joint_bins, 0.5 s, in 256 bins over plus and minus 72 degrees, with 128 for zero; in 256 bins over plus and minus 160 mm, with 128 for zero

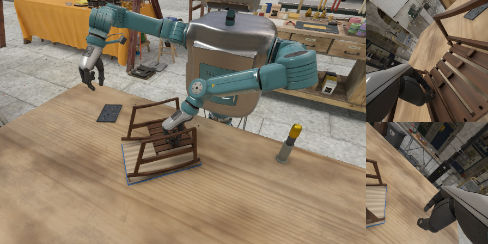R joints 139 69 -112 109 83 -69 41, 540 -350 287, 0 0 -100, 100 0 0, 12, tips 15 28 124, 15 66 125, 7 43 74. L joints 116 13 -115 102 59 -49 62, 528 -30 126, 11 11 -99, -74 67 -1, 0, tips 15 -37 124, 16 -56 125, 6 -44 67. Torso joints 227. Base. Camera 989 238 678, -68 -34 -65, -46 89 1

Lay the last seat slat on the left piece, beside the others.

127 128 127 128 127 129 128 31 128 128 128 128 128 128 128 128 128 127 128 126 128 126 129 130 0 128 128 128 128 128 128 128 128 128 131 128 128 128
